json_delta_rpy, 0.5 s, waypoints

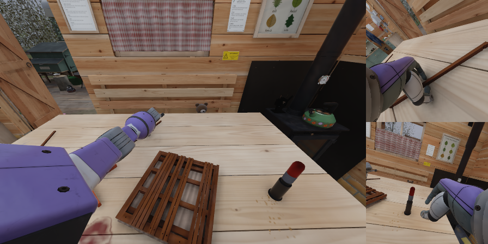R 468 -273 231, 19 53 -83, 82 37 43, 11, tips 15 29 124, 15 65 125, 7 44 74, -10 40 66. L 513 647 -4, -2 7 -100, 14 -99 -7, 10, tips 17 -29 106, 18 -65 107, 6 -43 74, -10 -41 66. Base. Head 38 34. Camera 172 55 517, 66 51 -55, 62 -79 0

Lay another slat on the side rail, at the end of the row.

{"right": {"position": {"x": -0.1, "y": 0.1, "z": 0.0}, "thumb": {"thumb_x": 0.1, "thumb_y": 0.0, "thumb_z": 0.0}, "index": {"index_x": 0.0, "index_y": 0.1, "index_z": 0.0}, "ring": {"ring_x": -0.5, "ring_y": 0.2, "ring_z": -0.7}}, "left": {"position": {"x": 0.0, "y": 0.0, "z": -4.0}, "rotation": {"roll": 0.0, "pitch": 0.0, "yaw": 0.6}, "grip": 0.00, "thumb": {"thumb_x": 0.7, "thumb_y": -7.7, "thumb_z": -2.2}, "index": {"index_x": 0.8, "index_y": 7.2, "index_z": -2.2}, "middle": {"middle_x": 0.1, "middle_y": 0.0, "middle_z": -5.6}, "ring": {"ring_x": 0.0, "ring_y": 0.0, "ring_z": -5.7}}, "base": {"forward": -0.1, "left": 0.2, "turn_left": 0.0}}
